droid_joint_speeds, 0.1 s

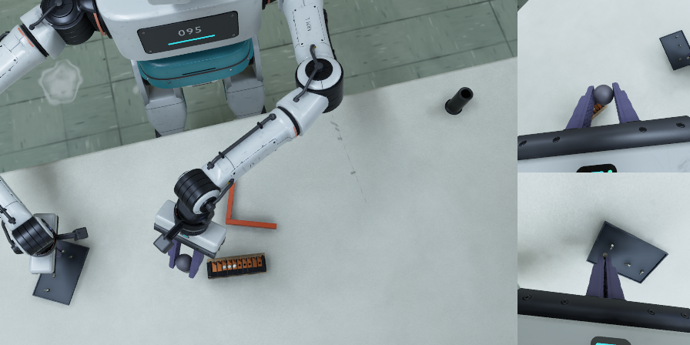R joints 84 63 -97 90 79 -86 129, 462 -443 38, -5 -20 -98, 98 -18 -2, 3. L joints 105 -1 -95 62 94 -68 26, 592 -116 230, 34 -28 -90, -63 -78 0, 35. Torso joints 308. Base. Camera 727 7 1278, -27 7 -96, 22 97 1

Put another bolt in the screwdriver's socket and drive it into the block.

[-0.11, -0.21, 0.30, -0.37, 0.67, 0.06, -0.36, 1.00, 0.01, 0.00, 0.00, 0.01, 0.00, 0.00, 0.01, 0.80, 0.000, 0.000, 0.000, 0.00]
